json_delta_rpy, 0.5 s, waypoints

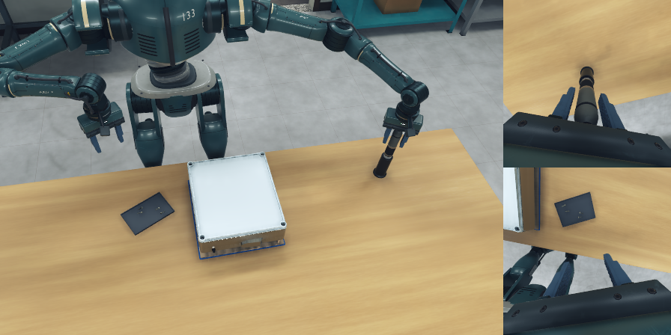R 325 -215 1024, 0 0 -100, 42 -91 0, 60. L 395 684 935, 0 1 -100, -50 -87 -1, 44. Base. Camera 1211 -20 1978, -60 16 -79, 21 98 4

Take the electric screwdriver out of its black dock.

{"right": {"position": {"x": 0.0, "y": -0.1, "z": 0.0}}, "left": {"position": {"x": 0.2, "y": 0.3, "z": -8.1}, "rotation": {"roll": 0.0, "pitch": 0.0, "yaw": 0.1}, "grip": 0.07}, "base": {"forward": 0.0, "left": -0.1, "turn_left": 0.0}}
